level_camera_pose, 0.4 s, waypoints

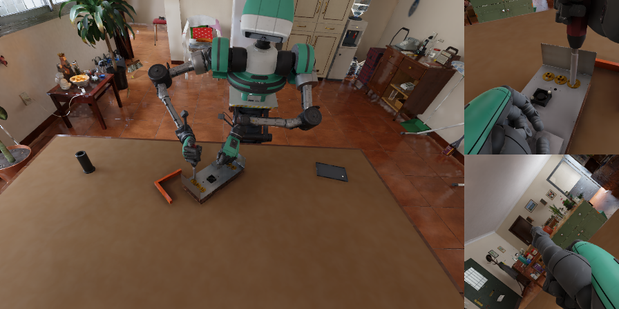R -55 534 580, 87 -9 -48, -48 -13 -87, 0, tips 65 95 80, 21 36 68, 5 32 58, -11 29 52, -27 35 66. L -21 690 703, -50 87 0, -1 -1 100, 1, tips 17 -35 106, 18 -59 108, 7 -43 74, -10 -40 66, -21 -39 60. Base. Camera 1515, 5 68 74, 100 -7 0
R486633395587491452452487413000t500500500i500500500m500500500r500500500l500500500 L495673426450587500499499600001t500500500i500500500m500500500r500500500l500500500 B500500500

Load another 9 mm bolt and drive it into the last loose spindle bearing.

R486634395587492452452487413000t499501500i500502496m500503499r499502497l500502497 Lt500499500r500500499
